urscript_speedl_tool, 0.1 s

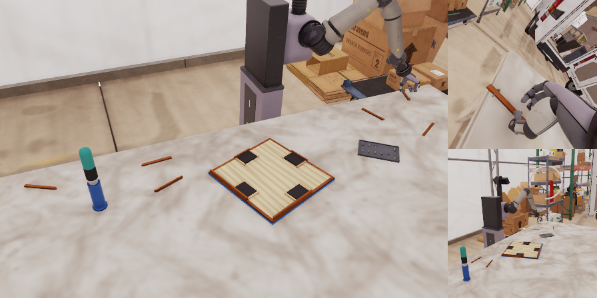R 838 895 1580, -1 100 1, 100 1 -2, 11, tips 14 23 91, 14 56 92, 5 37 62, -8 34 55. Base. Camera 914, 0 61 79, 100 0 0

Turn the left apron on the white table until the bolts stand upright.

speedl(in_tool([0.025, -0.007, 0.030, 0.00, -0.04, -0.09]), a=5)
rq_move(223)
set_thumb([0.000, 0.000, 0.000])
set_index([0.000, 0.000, 0.000])
set_middle([0.000, 0.000, 0.000])
set_ring([0.000, 0.000, 0.000])
set_base([0.000, 0.000, 0.00])
